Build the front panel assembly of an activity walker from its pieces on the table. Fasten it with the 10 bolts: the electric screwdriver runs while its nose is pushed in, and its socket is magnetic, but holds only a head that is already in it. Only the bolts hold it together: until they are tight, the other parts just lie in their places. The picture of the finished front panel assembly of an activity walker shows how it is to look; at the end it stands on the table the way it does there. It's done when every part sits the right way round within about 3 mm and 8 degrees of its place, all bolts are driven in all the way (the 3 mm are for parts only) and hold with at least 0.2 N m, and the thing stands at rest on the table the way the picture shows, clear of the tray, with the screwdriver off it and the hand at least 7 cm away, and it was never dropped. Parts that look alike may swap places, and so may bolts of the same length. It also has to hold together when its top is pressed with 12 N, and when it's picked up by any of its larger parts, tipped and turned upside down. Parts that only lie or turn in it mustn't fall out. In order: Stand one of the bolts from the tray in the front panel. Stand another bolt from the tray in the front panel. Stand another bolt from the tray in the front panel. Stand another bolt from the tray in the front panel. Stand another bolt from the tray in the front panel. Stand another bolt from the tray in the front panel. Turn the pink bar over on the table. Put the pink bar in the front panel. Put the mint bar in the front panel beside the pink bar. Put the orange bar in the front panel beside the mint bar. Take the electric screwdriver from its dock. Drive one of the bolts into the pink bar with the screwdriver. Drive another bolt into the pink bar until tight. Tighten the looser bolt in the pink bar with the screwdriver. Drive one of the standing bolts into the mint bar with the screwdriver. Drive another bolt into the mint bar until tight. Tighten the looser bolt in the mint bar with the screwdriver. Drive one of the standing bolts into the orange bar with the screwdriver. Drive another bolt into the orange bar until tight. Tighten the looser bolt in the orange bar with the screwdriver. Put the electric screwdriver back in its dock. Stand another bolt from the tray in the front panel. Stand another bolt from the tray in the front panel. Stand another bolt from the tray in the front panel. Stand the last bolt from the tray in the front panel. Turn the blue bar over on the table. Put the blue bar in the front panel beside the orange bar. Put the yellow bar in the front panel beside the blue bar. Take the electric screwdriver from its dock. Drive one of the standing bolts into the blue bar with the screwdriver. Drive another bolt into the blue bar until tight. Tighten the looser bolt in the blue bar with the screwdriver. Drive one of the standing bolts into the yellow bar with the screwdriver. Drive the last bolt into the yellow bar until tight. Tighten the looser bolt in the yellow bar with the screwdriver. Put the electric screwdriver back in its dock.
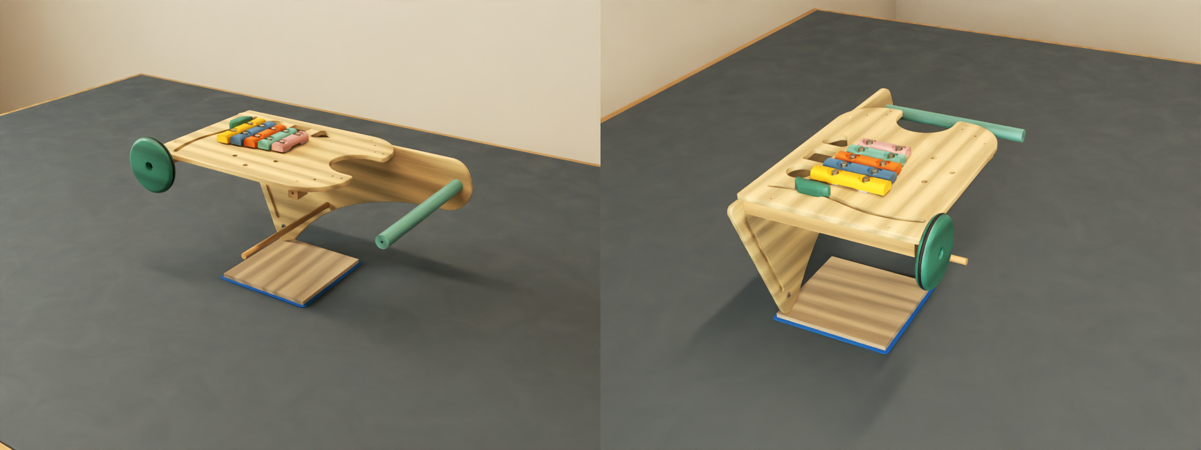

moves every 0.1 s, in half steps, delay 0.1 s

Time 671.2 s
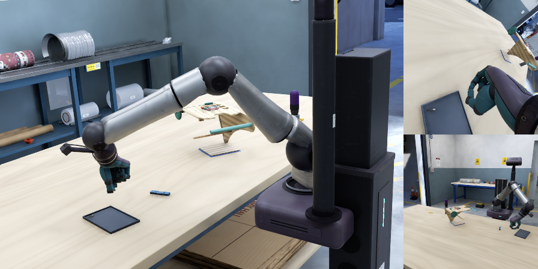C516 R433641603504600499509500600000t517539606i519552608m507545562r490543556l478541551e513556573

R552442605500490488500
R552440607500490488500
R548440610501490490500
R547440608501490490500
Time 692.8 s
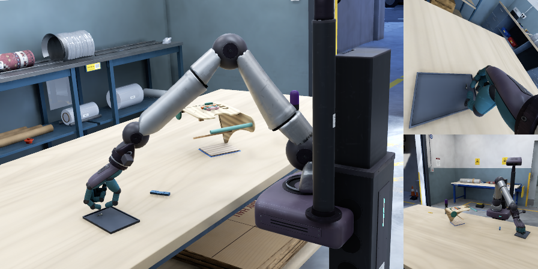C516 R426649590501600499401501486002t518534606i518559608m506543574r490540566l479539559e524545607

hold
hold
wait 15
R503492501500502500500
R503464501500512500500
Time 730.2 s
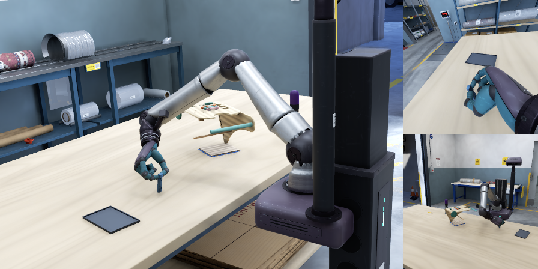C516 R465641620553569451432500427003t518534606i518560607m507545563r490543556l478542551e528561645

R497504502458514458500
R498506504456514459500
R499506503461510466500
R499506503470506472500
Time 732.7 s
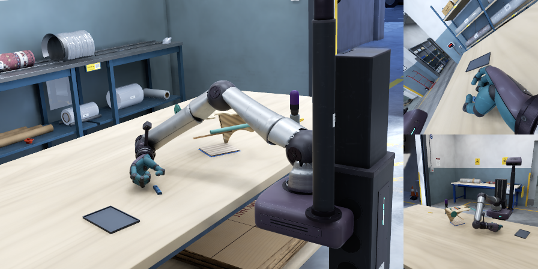C516 R460642625564526428425500434015t517526606i517568607m507543574r490540566l479538558e518586655

Rl500501501
hold
R500494500502500503500
R500488500508500509500
R500484500518500517500
R502482499529500526500e516436477
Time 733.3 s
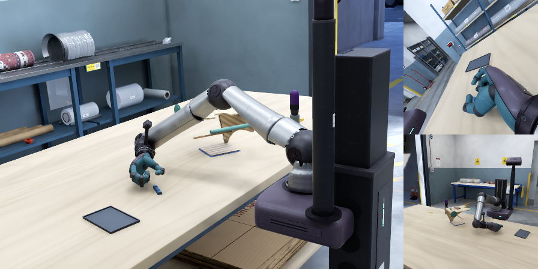C516 R460641625563531429425500434015t517526606i517568607m507543574r490540566l479539559e519583654

R503480501539500534500
R504480499544500538500
R508486502545500540500
R510496501545500540500
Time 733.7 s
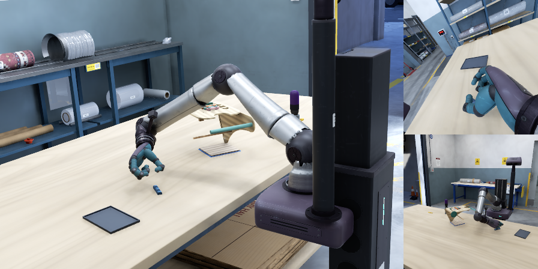C516 R459639625555556438425500434015t517526606i517568607m507543574r490540566l479539559e523573650

R513502501545500540500t499489502i499511502
R512506500545500540500t499485511i498519515
R512506500542508535500t499482516i498520517
R509506499535524527500t500487514
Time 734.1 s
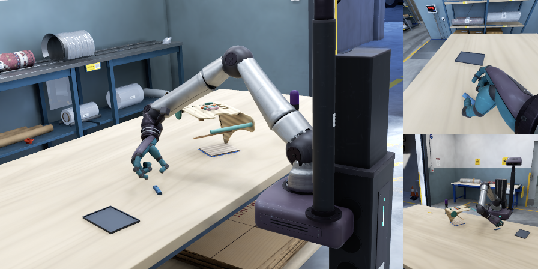C516 R460641626538581456425500434034t516515613i515583618m507543574r490540566l479539559e531558644

R508504502529540522500t500492508i500503504
R508504502525550517500t499497503
R508504502526552514500t499499501
R507504500528552513500
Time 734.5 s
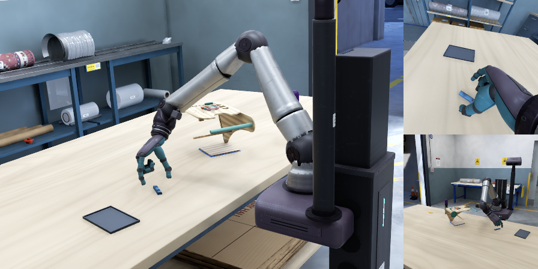C516 R461643626519592465411501453048t515504624i515590625m507543574r490540566l479539559e541547637

R507504500528552510500
R507502500529552507500
R507502500529552505500
R506504498531552503500
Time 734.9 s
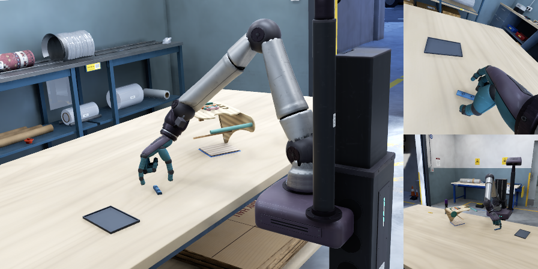C516 R461644627504598480401501487048t515504624i515590625m507543574r490540566l479539559e550537623

R505504497530550502500
R505504497526544500500
R503502498521538498500
R502502499516536499500
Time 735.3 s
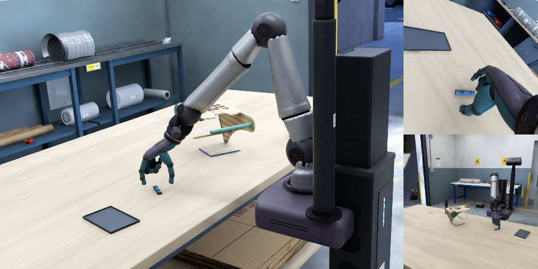C516 R462645627501600493401502512048t515504624i515590625m507543574r490540566l479539559e551533613

R503502498512538500500e482496421
R503502498507542500500
R504504499502544499500
R503506501500546500500e470510412
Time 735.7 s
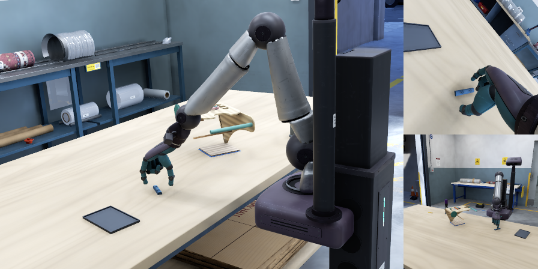C516 R462646627501600499408501538048t515504624i515590625m507543574r490540566l479539559e547532595

R501506502500546500500
R501504502500552500500
R501502502501554502500
R503502501501548502500
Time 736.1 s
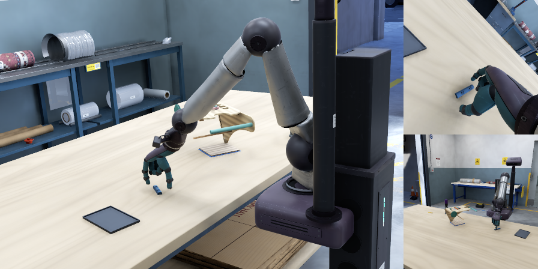C516 R462647628501600499423502564048t515504624i515590625m507543574r490540566l479539559e541536579

R503500501503536501500
R503500501502522499500
hold
hold
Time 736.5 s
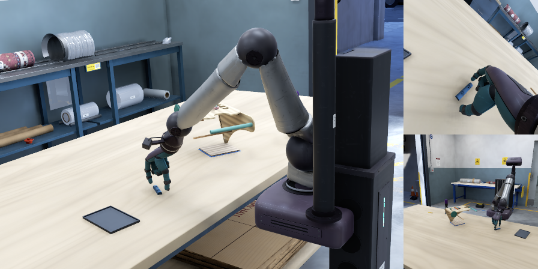C516 R462647628501600499434501575048t515504624i515590625m507543574r490540566l479539559e538539569

hold
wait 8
R503498501498506501500
R503494501499520503500
R504490499499534503500
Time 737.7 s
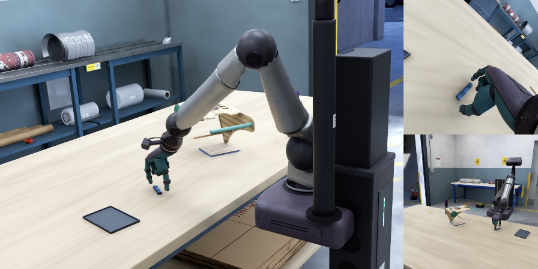C516 R462647628501600499435501576048t515504624i515590625m507543574r490540566l479539559e538540568

R506486498501542502500
R507484500500544500500
R506484501500542500500
R504486502500536500500
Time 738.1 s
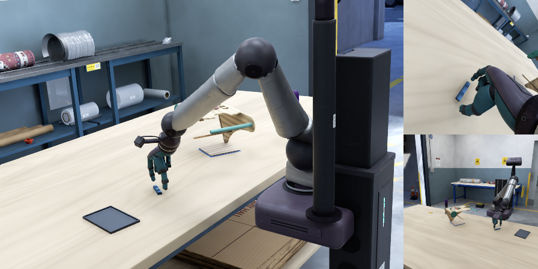C516 R463646628500600499453501588048t515504624i515590625m507543574r490540566l479539559e536545558

R503490501500524500500
R503496501500514500500
hold
hold
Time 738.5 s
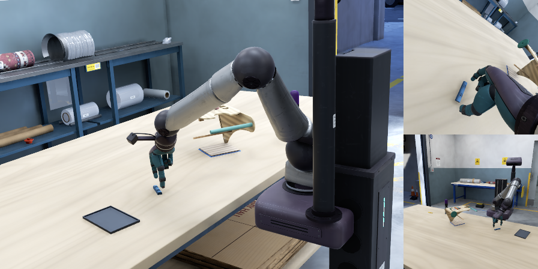C516 R463644628499600499469501595048t515504624i515590625m507543574r490540566l479539559e534549553

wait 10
R501500502
R498504501
R497508502
R497512502
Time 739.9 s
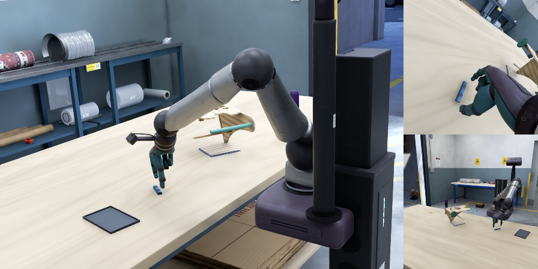C516 R463644628500600499470501595048t515504624i515590625m507543574r490540566l479539559e534549553

R497512502
R497512502
R496512501500498500500
R496512501
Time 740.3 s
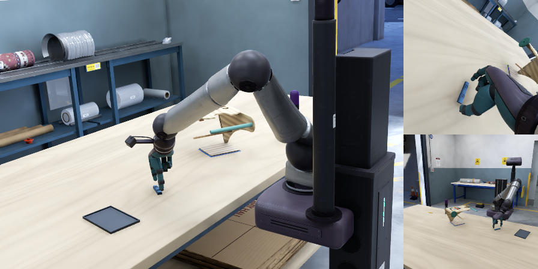C516 R462647628500600499470501595048t515504624i515590625m507543574r490540566l479539559e531551553

R498510501
R498506501
R500506500
R502506499
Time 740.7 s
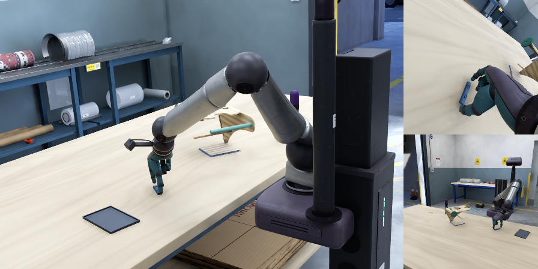C516 R461649628500600499469501595048t515504624i515590625m507543574r490540566l479539559e530552553

R503506501
R504506499
R503504501
R503504501
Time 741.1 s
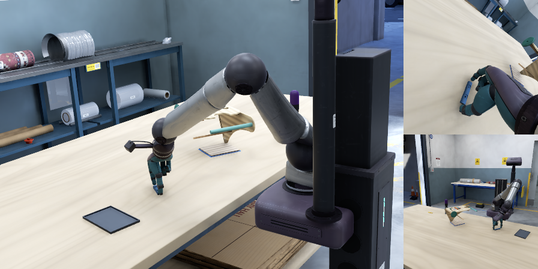C516 R461650628500600499469501595048t515504624i515590625m507543574r490540566l479539559e529552553

R503504501
R503504501
hold
hold
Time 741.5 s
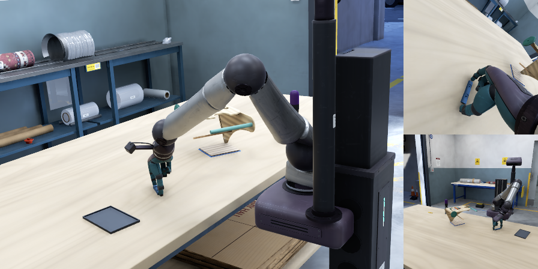C516 R461651628500600499469501595048t515504624i515590625m507543574r490540566l479539559e529552553

hold
Ri500500499
R503502501t500501498i500498498
R503504501t500504500i500495500r500500499
R501506502t500509500i500492501m500500497r500500497l500500498
R503498501t501509501i501492501l501500497
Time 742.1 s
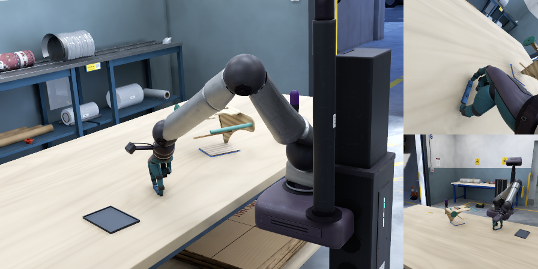C516 R461651628500600499469501595046t515504623i515588624m507543574r490540566l479539559e529552553

Rm500500497r500500497
Rm500500497r500500497l501501497
Rt500504500m500500497r500500497
Rm500500497r500500497l500500498
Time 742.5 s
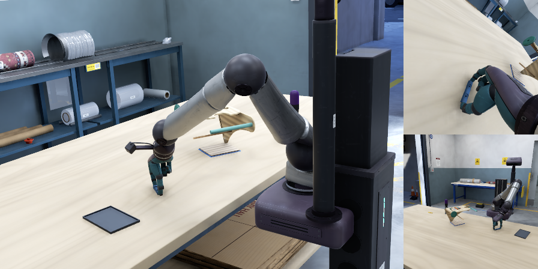C516 R461651628500600499469501595040t516509624i515585625m507544570r490540562l479540556e529552553

Rm500500497r500500497l500500498
Rm500500497l500500498
R500502500m500500497r500501497l500501498
Rm500500497l500501498
